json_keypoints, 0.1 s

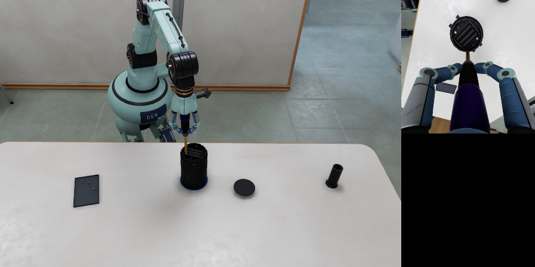R 528 -105 301, 1 -1 -100, 85 -53 1, 21, tips 0 -19 146, 17 10 146, -15 9 146. Base. Camera 1341 -573 1109, -62 41 -66, 54 84 1
{"arm": {"points": [526.8, -103.6, 420.6, 510.2, -93.8, 300.4, 545.3, -115.6, 300.8], "thumb": [0.0, -18.6, 145.7], "index": [16.8, 10.4, 145.9], "middle": [-14.8, 9.5, 145.5]}, "base": [0.0, 0.0, 0.000]}

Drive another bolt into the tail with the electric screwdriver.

{"arm": {"points": [526.8, -103.6, 420.6, 509.5, -93.4, 300.4, 546.0, -116.0, 300.8], "thumb": [2.0, 13.5, 124.8], "index": [-20.4, -16.0, 109.4], "middle": [16.2, -8.6, 120.5]}, "base": [0.0, 0.1, 0.000]}
